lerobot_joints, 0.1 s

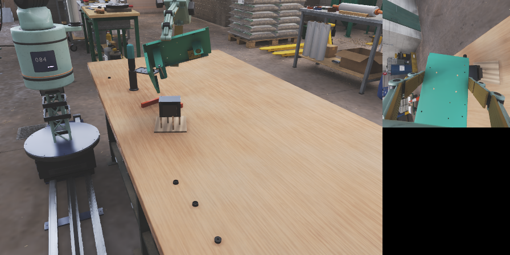R joints -37 58 64 -60 54 16, 1049 457 294, 64 -40 -65, -54 37 -76, 137. Torso joints 155. Base. Camera 2036 119 538, -82 34 -46, 39 92 0
{"j1.pos": -36.5, "j2.pos": 58.2, "j3.pos": 64.1, "j4.pos": -60.2, "j5.pos": 54.2, "j6.pos": 15.6, "grip.pos": 78, "t1.pos": 155.0, "forward.pos": 0.0, "left.pos": 0.0, "turn_left.pos": 0.0}

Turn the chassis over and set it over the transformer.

{"j1.pos": -36.4, "j2.pos": 58.0, "j3.pos": 65.5, "j4.pos": -61.8, "j5.pos": 52.9, "j6.pos": 8.1, "grip.pos": 68, "t1.pos": 155.1, "forward.pos": 0.1, "left.pos": 0.0, "turn_left.pos": 0.0}
